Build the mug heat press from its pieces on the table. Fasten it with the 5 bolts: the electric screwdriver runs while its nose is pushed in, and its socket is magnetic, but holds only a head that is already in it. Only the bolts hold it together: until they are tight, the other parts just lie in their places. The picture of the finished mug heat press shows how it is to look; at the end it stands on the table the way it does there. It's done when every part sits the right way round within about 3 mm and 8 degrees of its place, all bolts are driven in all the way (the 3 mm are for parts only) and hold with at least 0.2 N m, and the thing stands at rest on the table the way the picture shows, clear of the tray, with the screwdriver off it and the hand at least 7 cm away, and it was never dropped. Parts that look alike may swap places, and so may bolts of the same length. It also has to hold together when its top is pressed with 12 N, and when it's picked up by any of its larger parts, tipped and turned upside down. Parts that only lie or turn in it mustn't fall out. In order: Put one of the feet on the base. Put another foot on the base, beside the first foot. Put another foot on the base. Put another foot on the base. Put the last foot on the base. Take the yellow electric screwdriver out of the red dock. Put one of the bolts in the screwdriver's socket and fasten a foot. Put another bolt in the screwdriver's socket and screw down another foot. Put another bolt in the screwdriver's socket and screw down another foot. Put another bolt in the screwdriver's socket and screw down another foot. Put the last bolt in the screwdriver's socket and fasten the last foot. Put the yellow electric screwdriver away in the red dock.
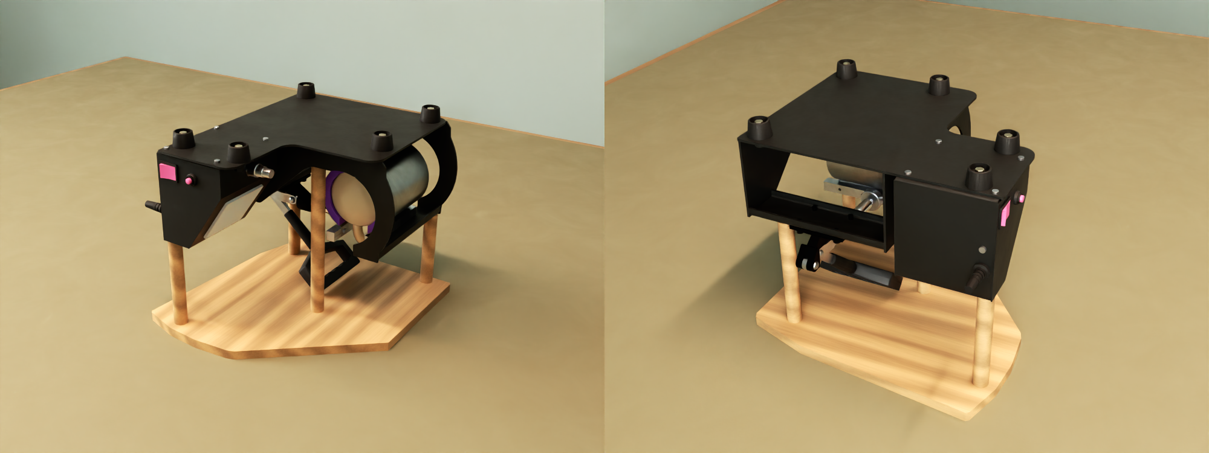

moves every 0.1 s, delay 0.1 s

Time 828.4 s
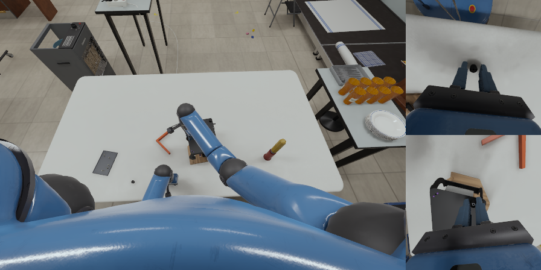C562 R478697351500600500441500580015e523631285 L452738297500600501400500502032e441644226

hold
hold
hold
hold
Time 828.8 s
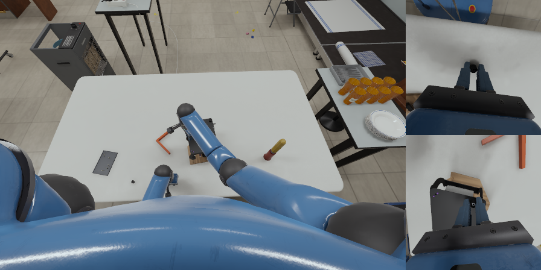C562 R478697351500600500441500580015e523631285 L452738297500600501400500502017e441644226

hold
hold
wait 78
R500502500500500500515
R500502500500500500513
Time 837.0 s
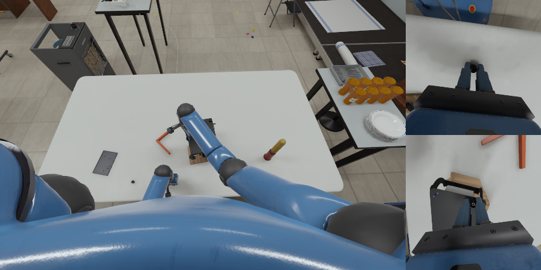C562 R478697351500600500441500580015e523631285 L452738297500600501400500502017e441644226

hold
hold
R500499500
R500496500 L499497500
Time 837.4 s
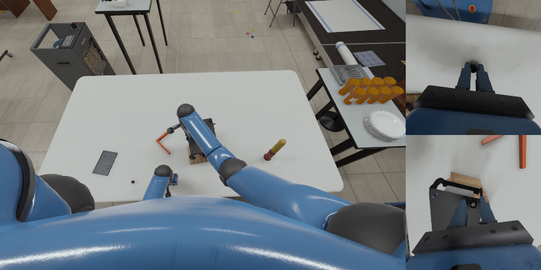C562 R478697350500600500441500580030e523631284 L452738297500600501400500502017e441644225

R500494499 L499493501
R499491497498500503500 L502488503500501497500
R498488495495501507500 L504484505500503494500
R498485492492501511500 L506480510501505489500
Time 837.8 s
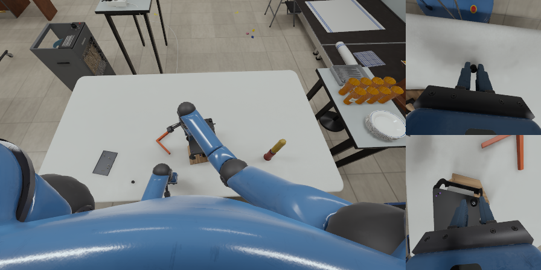C562 R478693349495600497441500581028e524632284 L453733298504600501400504504017e442644224

R497485489489501515500 L510478515502507484500
R497488486486502520500 L513478519504509479500
R497491484484503524504 L515479522506510476500
R498494482483504525500 L515479523509511474500
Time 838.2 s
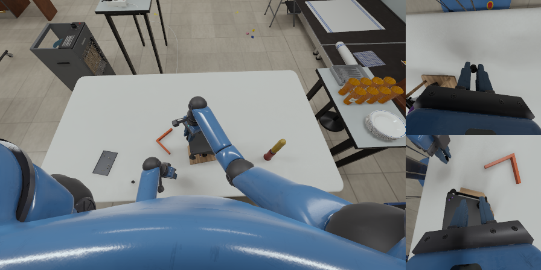C562 R477688343467592478444500583028e531634285 L458724306534594505407532518017e447645228

R498495482482505525500 L515478522511511473500
R498495482482505525500 L513478520513509473500
R499495482483506525500 L511477518516508474500
R499493483485506525500 L509476515519506475500
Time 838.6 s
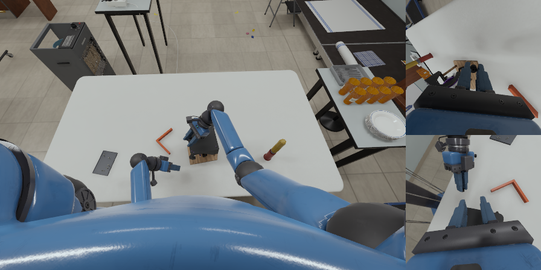C562 R476686335435565460450503587032e539636283 L463714315569571514430559540017e450646236

R500492484486506524500 L508476513520503476500
R500491488488505520500 L508476511521501477500
R500491490491504516503 L507474511523500478500
R500493494494503511500 L505473510524498479500
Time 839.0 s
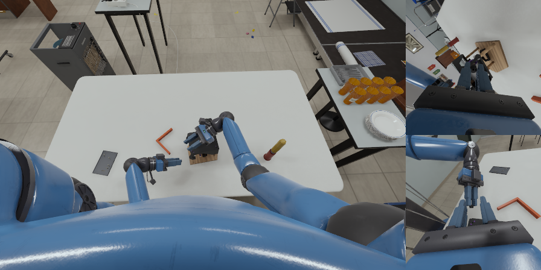C562 R476683330416534457456504590032e543638281 L467703320588537530453563562017e450647241

R500496496496502507500 L503473508524497479500
L502472507524495479500
R500500499500500501495 L501472506524495481500
L501476504521495484500
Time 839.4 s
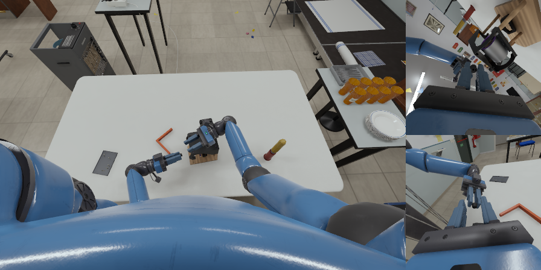C562 R476682329413527458457504590035e543638280 L468691323591496541466548581017e448647244

L501481504516496487500
R500500500500500500505 L501486502511497491500
L500492501507498495500
L500496500
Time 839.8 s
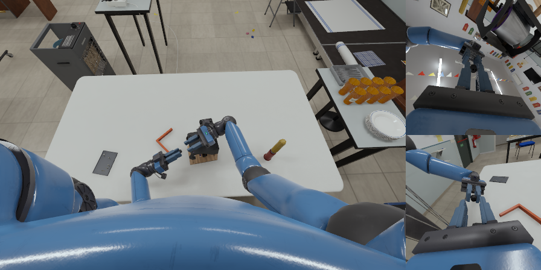C562 R476682329413527458457504590030e543638280 L468685324587475543468537587017e446648247

L500498500501500499500
hold
hold
hold
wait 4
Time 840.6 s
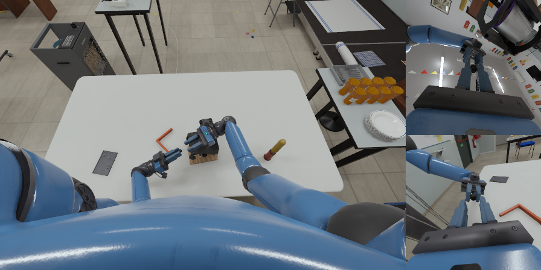C562 R476682329413527458457504590030e543638280 L468685325587474543468536587017e446648247

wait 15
R498500499
R496501498500500500503
R493503497
R490504495500500500496
R489504494
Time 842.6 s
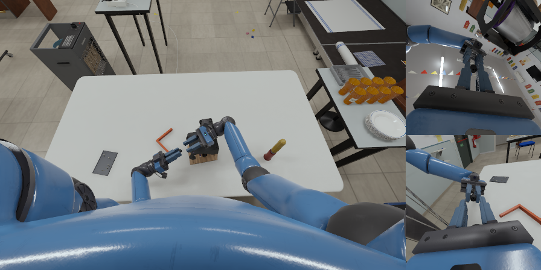C562 R474683328413527458457504590030e542638280 L468685325587474543468536587017e446648247

R489504494500500500495
R491502495
R493502496
R496501498
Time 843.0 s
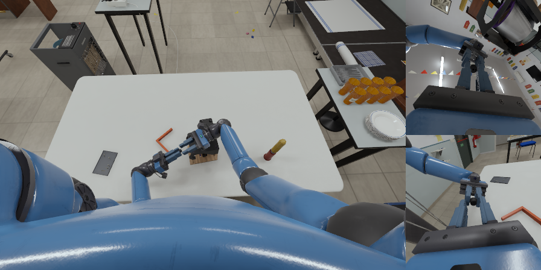C562 R470684326414527458457504590025e541639279 L468685325587474543468536587017e446648247

R497501499
hold
hold
R500499499500500500475
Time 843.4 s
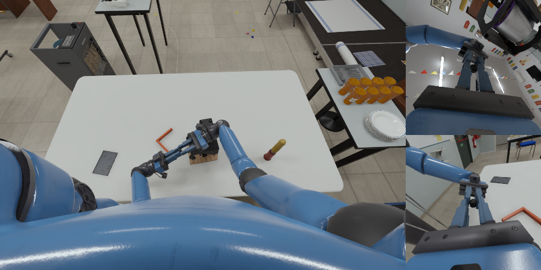C562 R468684325413527458457504590025e541638279 L468685325587474543468536587017e446648247

hold
hold
R500500500
hold
